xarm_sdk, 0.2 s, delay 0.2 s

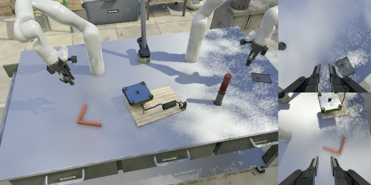R 360 -457 240, -1 35 -94, 100 0 -1, 31. L 343 555 175, -4 -4 -100, -65 76 0, 20. Camera 1248 -285 1064, -66 13 -74, 20 98 0
right.set_servo_cartesian([359.8, -456.8, 240.5, -179.7, -20.3, 90.1])
right.set_gripper_position(311)
left.set_servo_cartesian([342.6, 555.2, 174.9, -179.8, -3.2, -139.5])
left.set_gripper_position(196)

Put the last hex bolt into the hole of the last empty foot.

right.set_servo_cartesian([359.7, -456.8, 240.6, -179.6, -20.3, 90.1])
left.set_servo_cartesian([328.5, 637.2, 127.0, -180.0, 5.1, -145.1])
